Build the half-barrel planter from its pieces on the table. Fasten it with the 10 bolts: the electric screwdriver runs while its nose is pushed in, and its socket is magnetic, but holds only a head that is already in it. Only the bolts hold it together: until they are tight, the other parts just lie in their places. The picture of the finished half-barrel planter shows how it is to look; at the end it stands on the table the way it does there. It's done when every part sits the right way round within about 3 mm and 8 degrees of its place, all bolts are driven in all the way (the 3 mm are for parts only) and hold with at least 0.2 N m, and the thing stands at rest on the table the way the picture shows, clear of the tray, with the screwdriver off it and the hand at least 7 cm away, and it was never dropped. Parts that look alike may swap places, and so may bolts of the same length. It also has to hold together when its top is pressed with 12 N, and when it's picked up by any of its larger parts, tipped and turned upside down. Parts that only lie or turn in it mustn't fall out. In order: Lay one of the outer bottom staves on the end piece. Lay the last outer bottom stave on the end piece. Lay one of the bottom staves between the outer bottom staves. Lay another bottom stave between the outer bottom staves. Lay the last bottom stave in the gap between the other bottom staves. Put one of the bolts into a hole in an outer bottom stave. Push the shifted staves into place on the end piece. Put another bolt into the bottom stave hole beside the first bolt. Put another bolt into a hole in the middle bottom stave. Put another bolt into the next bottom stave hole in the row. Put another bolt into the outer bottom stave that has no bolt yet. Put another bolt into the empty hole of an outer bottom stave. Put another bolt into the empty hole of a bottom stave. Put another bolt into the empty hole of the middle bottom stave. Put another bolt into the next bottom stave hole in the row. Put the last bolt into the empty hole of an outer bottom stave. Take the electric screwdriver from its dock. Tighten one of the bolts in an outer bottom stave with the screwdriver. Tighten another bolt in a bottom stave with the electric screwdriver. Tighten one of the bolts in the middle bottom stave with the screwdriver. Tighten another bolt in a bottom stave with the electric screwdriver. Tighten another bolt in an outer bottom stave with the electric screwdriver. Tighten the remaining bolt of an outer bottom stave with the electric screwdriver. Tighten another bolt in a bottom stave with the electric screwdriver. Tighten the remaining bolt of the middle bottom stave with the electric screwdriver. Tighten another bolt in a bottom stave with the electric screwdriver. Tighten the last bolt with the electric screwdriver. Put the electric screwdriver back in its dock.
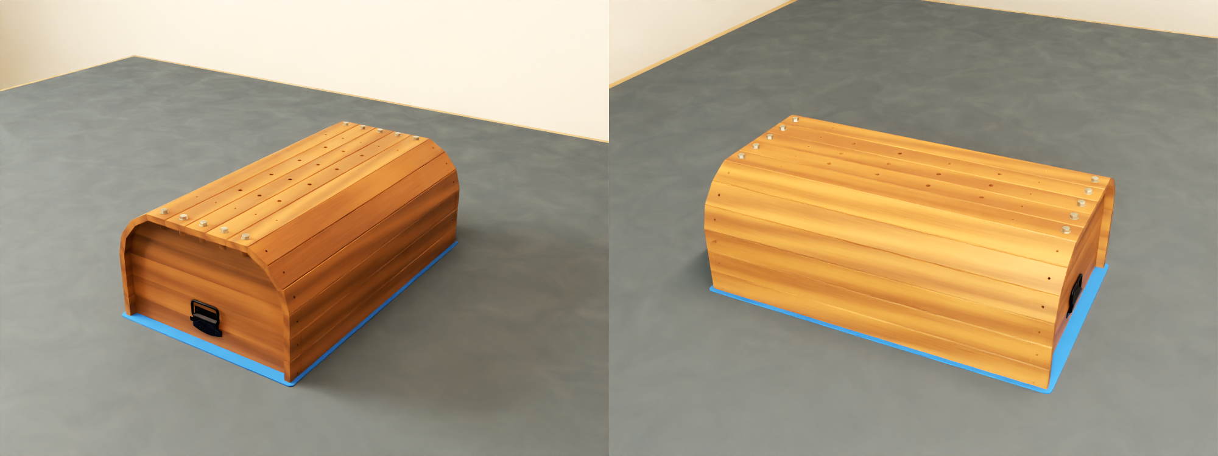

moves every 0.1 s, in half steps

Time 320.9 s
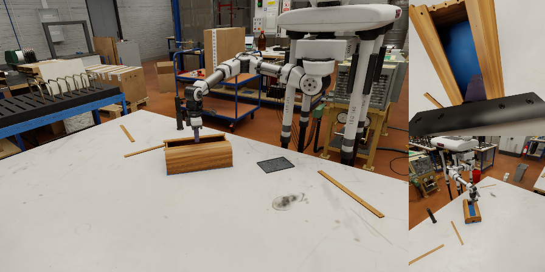C525 R484633524500600501515501401000e547556585

R500484500
R500492500
R500496500
hold
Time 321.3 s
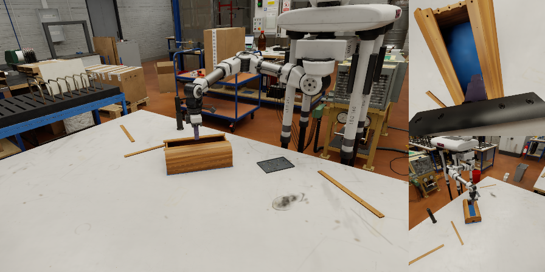C525 R484631524500600501515501401000e548555585

hold
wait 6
B500499500
B501497498
B501493496
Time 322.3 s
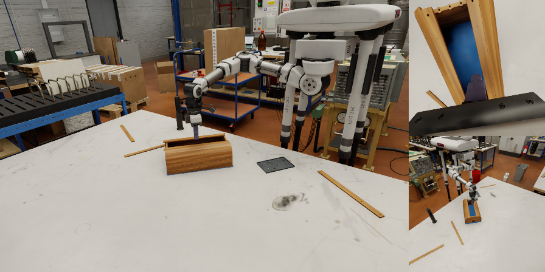C525 R483631525500600501515501401000e547555586

B502488494
B502483493
B503479491
B504475489
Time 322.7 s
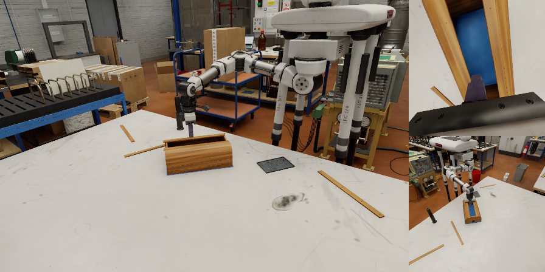C525 R476631533500600501512501401000e542555591

B504471487
B504468486
B505465484
B506462483
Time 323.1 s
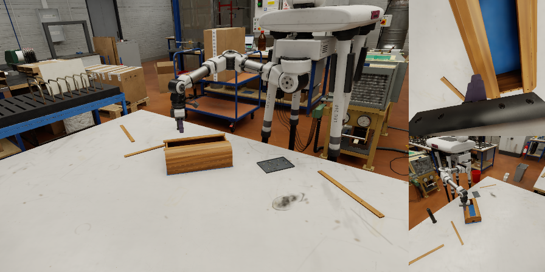C525 R463631548500600501508501400000e532555603

B506460482
B506458481
B506456480
B506454479
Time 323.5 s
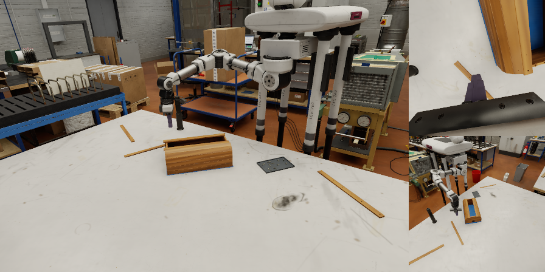C525 R446631568500600501503501400000e519555619

B506454479
B506453479
B506454479
B506454479
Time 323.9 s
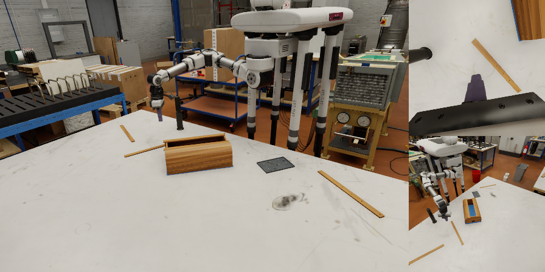C525 R430631591501600501496501400000e505555638

B506455480
B506456480
B506458481
B506460482
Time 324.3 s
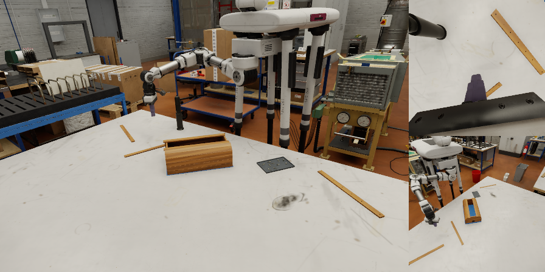C525 R416631614501600500491501400000e493555656

B505462483
B505465484
B504468486
B504472487
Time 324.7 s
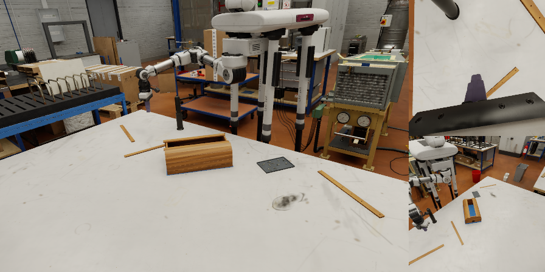C525 R406631632501600500487501401000e485555671

B504476489
B503480491
B502484493
B502488494
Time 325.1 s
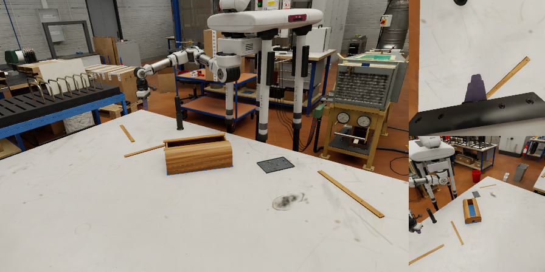C525 R400631642501600500484501401000e480555681

B501492496
hold
hold
hold
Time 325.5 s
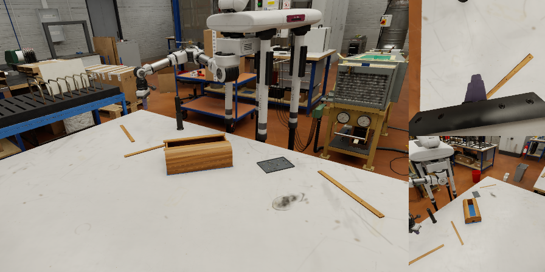C525 R400631644501600500484501401000e479555683

hold
hold
hold
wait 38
R497504495500502500540
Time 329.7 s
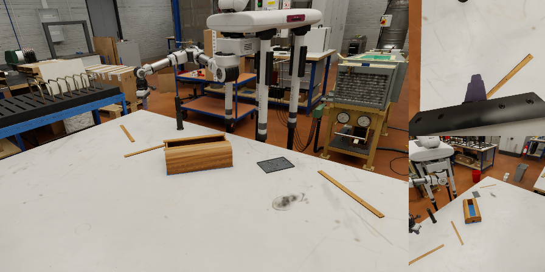C525 R400631644501600501484501401000e479555683

R495510485503506501540
R490520469506512504540
R485528456510518506540
R482536444514528511536
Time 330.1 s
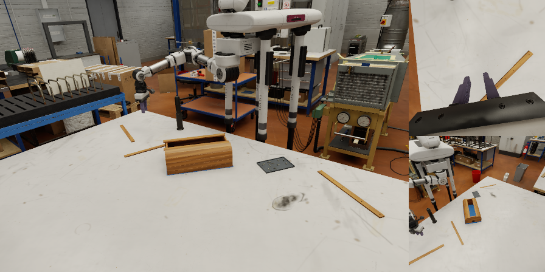C525 R398634639498600504476504403036e475555680

R478542437519538515500
R478544431520544519500
R475546425520548523500
R474546428519548526500
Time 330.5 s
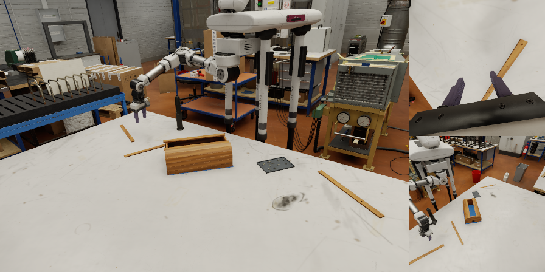C525 R393644625489597520447512416058e463555669

R474546428518548529500
R476542432518544527500
R477538435515538526500
R482532444511532523500
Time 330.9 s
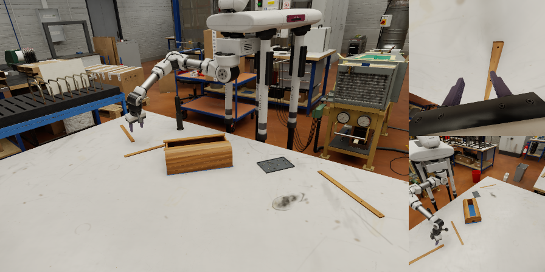C525 R387652611480591537422508437058e450560653

R485528452508526521500
R486522462505518515500
R490520469504510509500
R491514478503506505500
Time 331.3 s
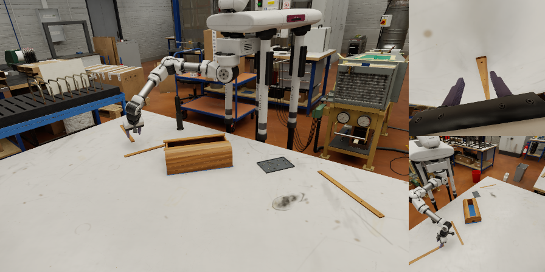C525 R384658602476586544414502449058e445565643

R497510484502504504500
R498506492
R498504496
hold
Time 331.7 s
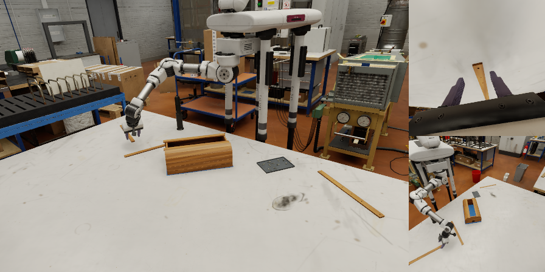C525 R384659600475586545413501451058e444566640

hold
hold
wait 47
R497500504497502499476
R491500513492502497500
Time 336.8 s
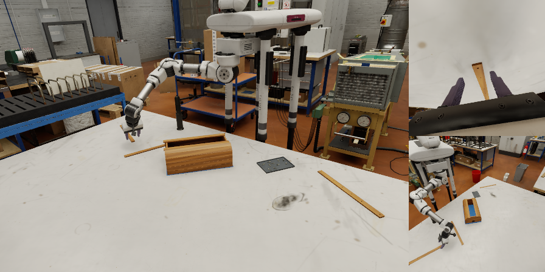C525 R383659600476586544413501451058e444566640

R481502529486500494500
R472504547479500488500e520516550
R464506558471500485500
R461506566467500483500
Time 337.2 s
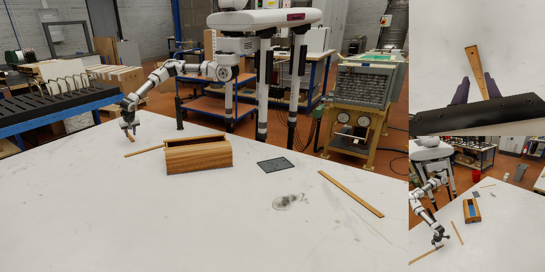C525 R377660610484594529412500452034e447569649

R459506567466500481500
R458502565466500481500
R464502558470500484500
R470500548474500488500
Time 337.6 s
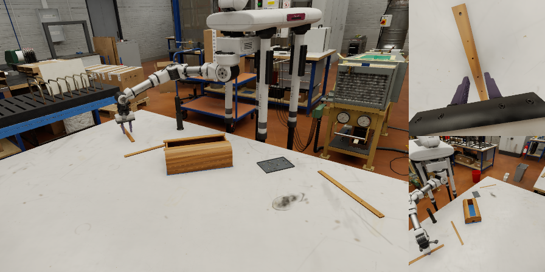C525 R369660623497600507413501452034e450575655

R477504536482500491500
R486510522488500495500
R494514510
R497514504
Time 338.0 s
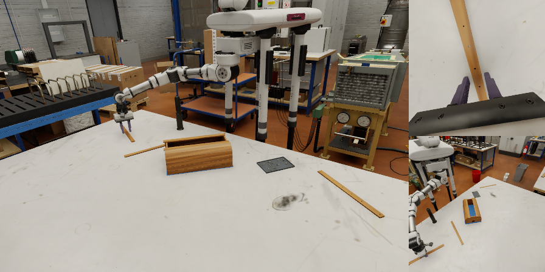C525 R367663627501600500413500452034e450580654

R498512501
R500508500
R500504500
R500502500
hold
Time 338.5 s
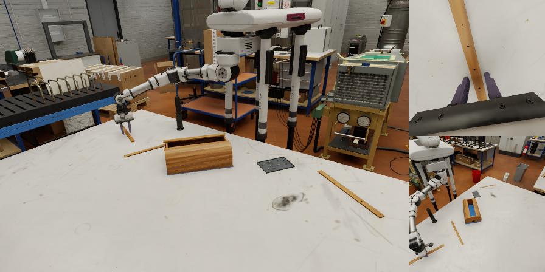C525 R367664627500600500413500452034e450581653

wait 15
R500500500
R500498500
R500496500
R498494501
hold
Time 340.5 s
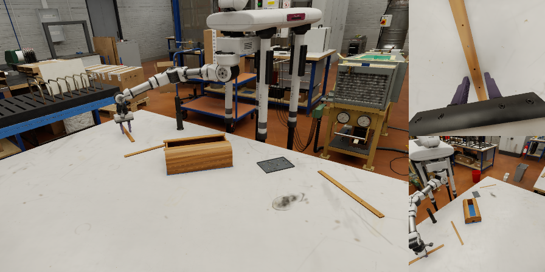C525 R366663627500600500413500452034e450580653

hold
hold
R500500500500500500496
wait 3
R500500500500500500496
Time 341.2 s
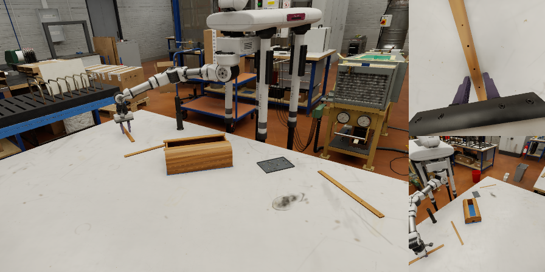C525 R366663627500600500413500452030e450580653

R500500500500500500496
R500500500500500500496
R500500500500500500496
R500500500500500500496
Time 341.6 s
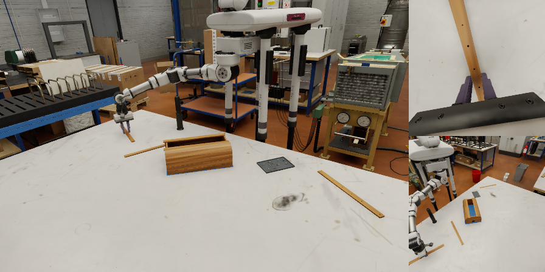C525 R366663627500600500413500452022e450580653

R500500500500500500496
hold
R500500500500500500496
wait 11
R500488500
R499472498
R499462498
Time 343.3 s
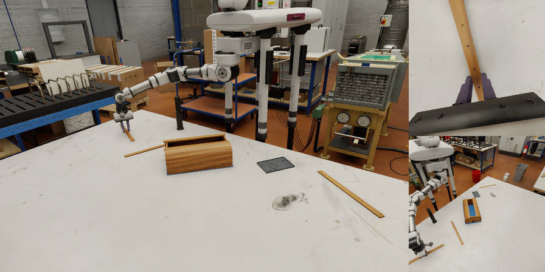C525 R366661627500600500413500452021e450579654

R502464499
R503472501
R501482502
R500490500
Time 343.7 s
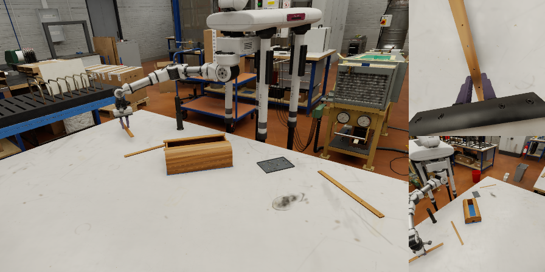C525 R367655627500600500413500452021e451576655

hold
hold
R500498500
hold
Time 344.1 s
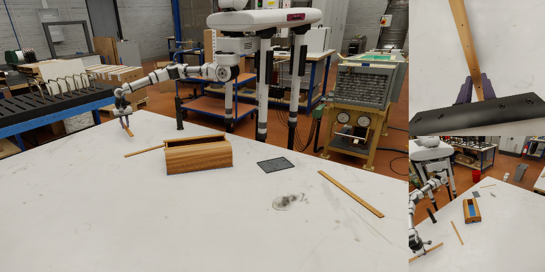C525 R367654627500600500413500452021e450575655

hold
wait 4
B500501500
B498506500
B496513500
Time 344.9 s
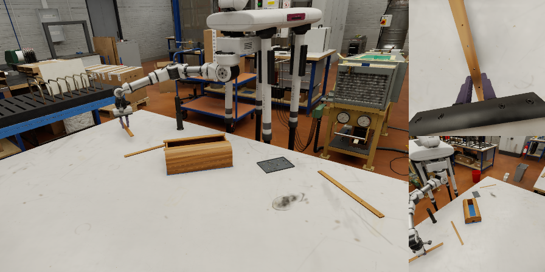C525 R367654627500600500413500452021e451575654

B493522500
B490529500
B488535500
R500500500 B488539500
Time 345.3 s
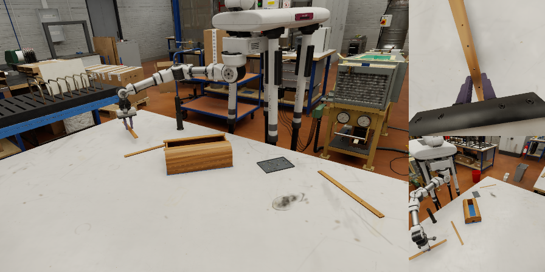C525 R376654619500600500413500452021e460575647

R500500500 B487540500
B487539500
B488536500
B490532500
